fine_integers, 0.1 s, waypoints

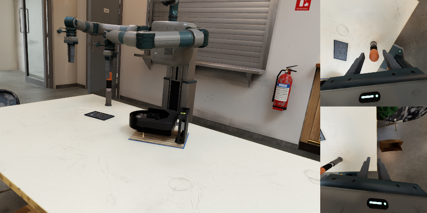R 516 -514 268, 0 0 -100, -18 -98 0, 27. L 439 -209 204, -1 0 -100, -84 -55 1, 70. Base. Camera 1603 1071 475, -78 -57 -26, -60 79 8
51614,-51410,26787,-31272,2914,-18,2747,43854,-20892,20373,27576,-14890,-123,6995,0,0,0

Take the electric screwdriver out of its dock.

51621,-51475,26734,-31308,2913,-55,2746,43918,-20854,16071,27599,-14917,-105,6995,-15,-52,-3
